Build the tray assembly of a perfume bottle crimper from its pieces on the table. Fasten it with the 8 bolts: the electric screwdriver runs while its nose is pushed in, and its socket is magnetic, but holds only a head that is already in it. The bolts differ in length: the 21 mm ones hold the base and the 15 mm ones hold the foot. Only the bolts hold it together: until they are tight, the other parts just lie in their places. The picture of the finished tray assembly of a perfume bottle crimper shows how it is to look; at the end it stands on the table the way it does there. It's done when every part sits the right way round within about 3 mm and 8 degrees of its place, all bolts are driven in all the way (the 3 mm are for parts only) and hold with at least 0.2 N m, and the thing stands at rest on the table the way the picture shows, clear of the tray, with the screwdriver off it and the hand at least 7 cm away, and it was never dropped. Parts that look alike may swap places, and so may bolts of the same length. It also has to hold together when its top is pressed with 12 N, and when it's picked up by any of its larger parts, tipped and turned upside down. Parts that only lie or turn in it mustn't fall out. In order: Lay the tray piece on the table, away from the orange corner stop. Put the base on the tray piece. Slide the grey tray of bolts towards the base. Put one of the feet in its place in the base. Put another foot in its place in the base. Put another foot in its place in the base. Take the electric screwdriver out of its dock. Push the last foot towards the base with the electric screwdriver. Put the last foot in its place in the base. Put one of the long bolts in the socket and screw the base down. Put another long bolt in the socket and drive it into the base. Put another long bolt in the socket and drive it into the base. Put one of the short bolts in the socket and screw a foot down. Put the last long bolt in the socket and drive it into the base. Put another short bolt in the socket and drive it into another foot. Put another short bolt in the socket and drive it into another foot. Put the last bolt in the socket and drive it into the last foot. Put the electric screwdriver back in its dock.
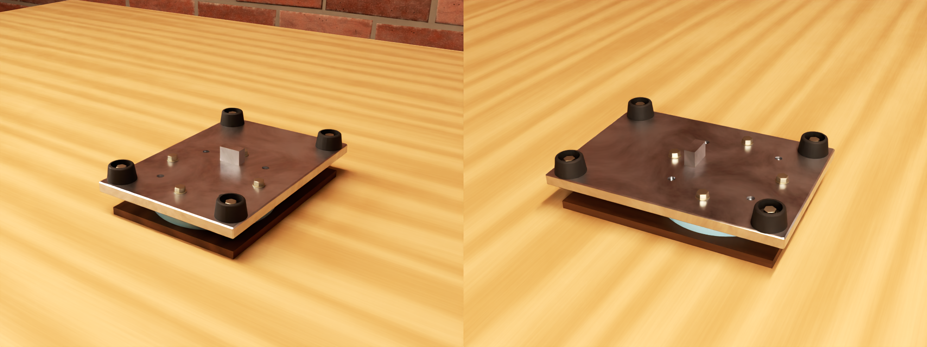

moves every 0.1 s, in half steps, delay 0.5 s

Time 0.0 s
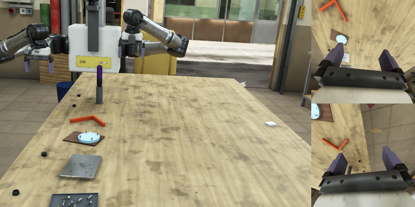C519 R371602621500600501400500496094e311591663 L476582636500600500600500504094e534572681

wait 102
L498502500
L493508494500496500500
L487520486501490502492e495494497
L477536476503480505500e491486496
L467550467505472505488e483480492
L457564458505466505500e473482483
L450572453505462505500
L451574449505460505500
L451576449505460503500e458528463
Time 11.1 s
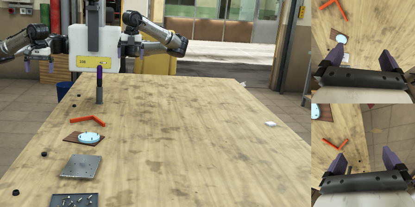C519 R371602621500600501400500496094e311591663 L474585634499600501600501509094e533571681

L450576451504460501500
L450578451504460499500
L451580449502460499500
L451576449500460498500
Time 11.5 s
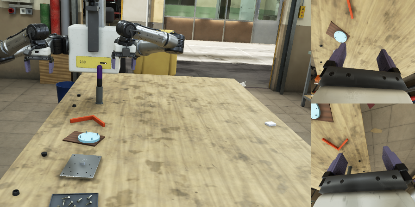C519 R372602621500600501400500496094e311591663 L465599625495600504594503535082e526571675

L450576451500460498500
L451576449499460496500
L451576449500462494500
L451576449498462493500
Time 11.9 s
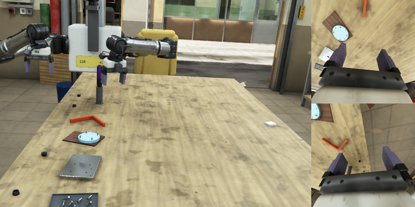C519 R372602621500600501400500496094e311591663 L455615614493600506580502561082e515578667

L453576449496462493500
L452574451495464495500
L458570454495470495500
L465562465495476495500
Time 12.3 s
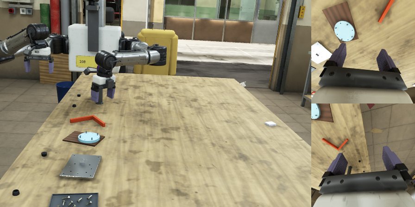C519 R372602621500600501400500496094e311591663 L445631603494600505559499581082e501585661

L481544479497486497500
L494528492499494498500
L500514498
hold
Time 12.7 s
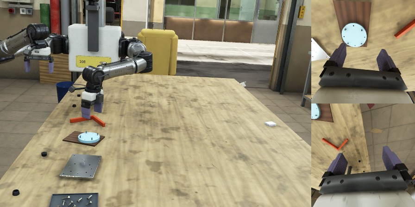C519 R372602621500600501400500496094e311591663 L435647593498600502535499594082e483594657

hold
hold
L500500500
hold
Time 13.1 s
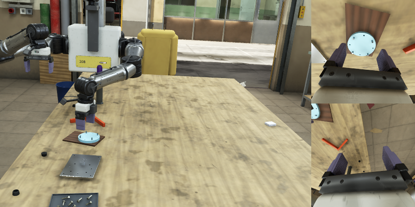C519 R371602621500600501400500496094e311591663 L431656589500600501527499596082e476598657

hold
hold
hold
hold
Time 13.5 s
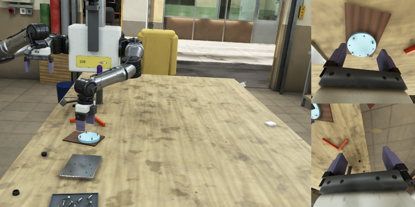C519 R371602621500600501400500496094e311591663 L431656589500600501527499596082e476598657

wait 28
L500504500500500500503
L500510500
L498522500500500500493
L498532500
L498536501498500500489
L498532501
L498524500
L500518500
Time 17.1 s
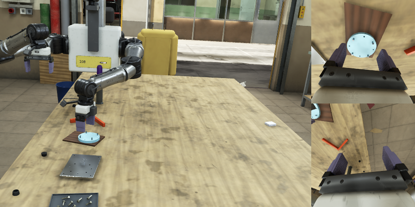C519 R372602621500600501400500496094e311591663 L431658589500600501527499596085e475599657

L500512500
hold
hold
L500498498500500500460
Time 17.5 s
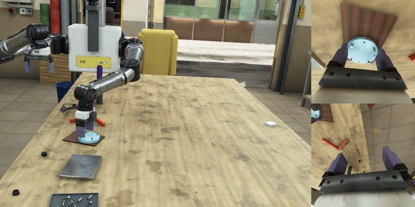C519 R372602621500600501400500496094e311591663 L431665589500600500527500596074e474603657

L500498498500500500460
L500500500500500500460
hold
L500500500500500500460
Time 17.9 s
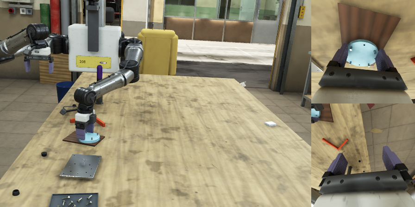C519 R372602621500600501400500496094e311591663 L431666589500600500527500596074e473604658

L500500500500500500490
L500500500500500500490
L500500500500500500490
hold
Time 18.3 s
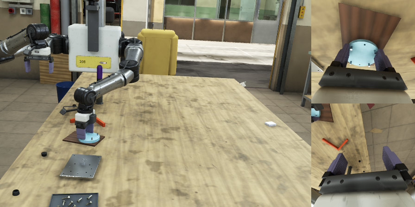C519 R371602621500600501400500496094e311591663 L431666589500600500527500596062e473604658

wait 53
Re488470505
Re481446512
Re480436514 Le502496499
Re486440513 Le507504498
Re490442516 Le509508496
Re494438517
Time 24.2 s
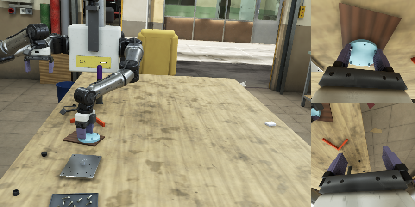C519 R372602621500600501400500496094e310589663 L431666589500600500527500596061e473604658

Re498440518
Re500438516
Re502438515
Re506438516
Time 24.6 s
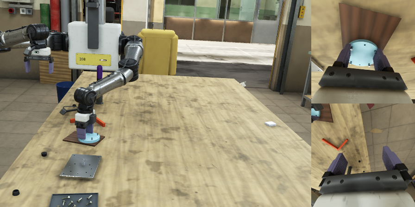C519 R372602621500600501400500496094e307576666 L431666589500600500527500596061e472603658

Re510440517
Re515440516
Re515446516
hold
